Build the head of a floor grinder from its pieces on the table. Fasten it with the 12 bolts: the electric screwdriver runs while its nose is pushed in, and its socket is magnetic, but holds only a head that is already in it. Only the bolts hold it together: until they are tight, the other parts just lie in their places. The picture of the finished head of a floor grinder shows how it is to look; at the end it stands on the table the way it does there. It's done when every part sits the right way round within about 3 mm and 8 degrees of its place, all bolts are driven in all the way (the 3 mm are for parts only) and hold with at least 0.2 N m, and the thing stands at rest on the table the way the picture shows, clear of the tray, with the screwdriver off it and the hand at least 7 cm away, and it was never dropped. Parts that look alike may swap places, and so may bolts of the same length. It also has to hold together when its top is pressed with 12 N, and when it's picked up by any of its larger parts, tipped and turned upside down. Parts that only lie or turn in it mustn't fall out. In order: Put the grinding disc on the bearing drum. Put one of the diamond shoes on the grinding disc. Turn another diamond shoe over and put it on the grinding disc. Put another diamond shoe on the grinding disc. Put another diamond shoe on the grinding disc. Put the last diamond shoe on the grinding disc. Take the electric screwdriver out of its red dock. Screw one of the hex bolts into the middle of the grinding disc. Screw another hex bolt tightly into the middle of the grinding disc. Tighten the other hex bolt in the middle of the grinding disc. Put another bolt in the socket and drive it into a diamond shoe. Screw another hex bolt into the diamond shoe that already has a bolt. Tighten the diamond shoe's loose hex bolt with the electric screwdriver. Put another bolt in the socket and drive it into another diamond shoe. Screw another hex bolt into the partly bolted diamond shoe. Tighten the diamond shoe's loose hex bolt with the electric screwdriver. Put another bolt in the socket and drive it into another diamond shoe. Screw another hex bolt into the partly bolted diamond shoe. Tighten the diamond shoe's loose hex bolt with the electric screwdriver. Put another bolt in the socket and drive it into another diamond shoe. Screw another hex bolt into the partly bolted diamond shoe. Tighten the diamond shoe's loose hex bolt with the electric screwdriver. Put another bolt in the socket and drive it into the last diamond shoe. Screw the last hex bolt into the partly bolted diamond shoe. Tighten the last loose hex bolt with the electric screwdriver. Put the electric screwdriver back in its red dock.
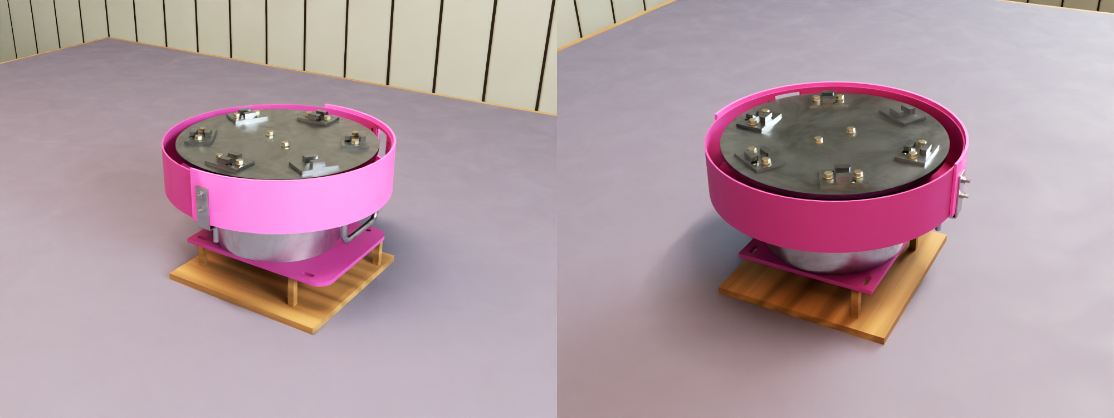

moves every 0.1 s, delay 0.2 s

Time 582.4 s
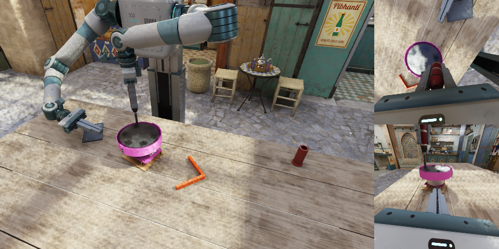C536 R404650441593519469467511406003e317610540 L446614443500600501473499596029e527528422

hold
R505501499
R502500500499500500500
hold
hold
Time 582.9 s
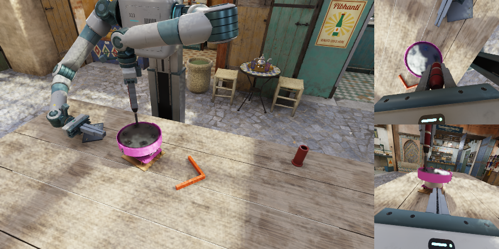C536 R408652439594510467467501406003e325619540 L446614443500600501473499596029e527528422

hold
R501499501
hold
hold
hold
